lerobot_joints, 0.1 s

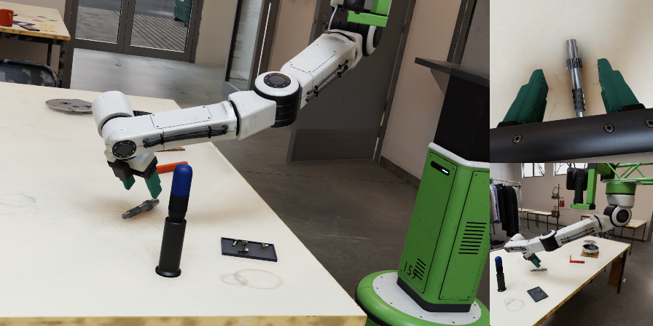R joints -47 66 85 43 -95 -104 -44, 816 118 64, -42 -44 -79, -73 68 1, 60. Torso joints 418. Base. Camera 1086 1523 553, -32 -91 -27, -94 28 17
{"j1.pos": -47.5, "j2.pos": 65.6, "j3.pos": 85.0, "j4.pos": 43.0, "j5.pos": -95.5, "j6.pos": -103.6, "j7.pos": -43.9, "grip.pos": 64, "t1.pos": 418.3, "forward.pos": 0.0, "left.pos": 0.0, "turn_left.pos": 0.0}

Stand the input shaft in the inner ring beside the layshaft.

{"j1.pos": -46.9, "j2.pos": 65.2, "j3.pos": 85.1, "j4.pos": 41.7, "j5.pos": -95.0, "j6.pos": -103.3, "j7.pos": -42.6, "grip.pos": 37, "t1.pos": 418.3, "forward.pos": 0.0, "left.pos": 0.0, "turn_left.pos": 0.0}
